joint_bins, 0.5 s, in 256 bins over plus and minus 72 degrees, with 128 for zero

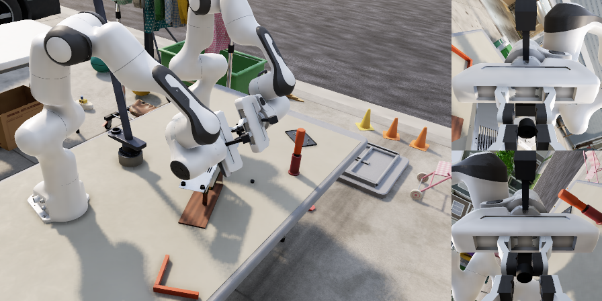R joints 17 9 9 134 110 74 -86, 492 32 304, 0 100 -1, 50 0 -86, 22. L joints 36 4 -23 141 101 84 -85, 491 64 306, 0 -100 0, -50 0 87, 15. Camera 1164 -1007 1012, -48 70 -53, 80 59 6

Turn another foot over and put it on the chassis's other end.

129 128 129 128 129 127 128 72 128 128 128 128 128 128 128 1
